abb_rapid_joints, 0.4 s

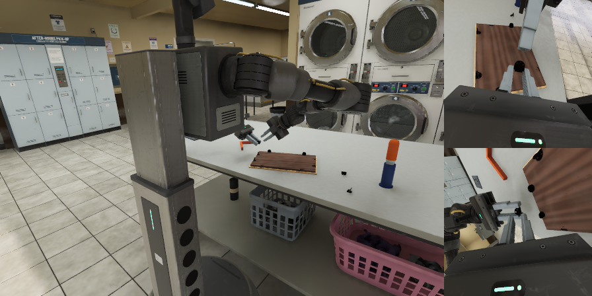R joints 73 35 -93 102 -36 7 -28, 500 -33 135, -1 77 -64, 0 -64 -77, 14. L joints 70 33 -103 97 -16 13 -121, 500 13 100, 0 -87 -50, -100 -1 0, 20. Torso joints 737. Base. Camera -520 -654 492, 70 63 -32, 66 -75 -5
T_ROB_R: MoveAbsJ [73.1,34.7,-92.6,102.3,-36.1,6.7,-27.6], vmax, fine, tool0;
T_ROB_R: g_MoveTo 14.4;
T_ROB_L: MoveAbsJ [69.8,33.5,-102.7,96.6,-16.3,13.1,-121.4], vmax, fine, tool0;
T_ROB_L: g_MoveTo 19.9;
Set_torso [737.4];
Set_base [0.0,0.0,0.0];

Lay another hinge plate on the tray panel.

T_ROB_R: MoveAbsJ [71.2,31.1,-93.1,99.5,-35.2,5.3,-28.5], vmax, fine, tool0;
T_ROB_L: g_MoveTo 0.0;
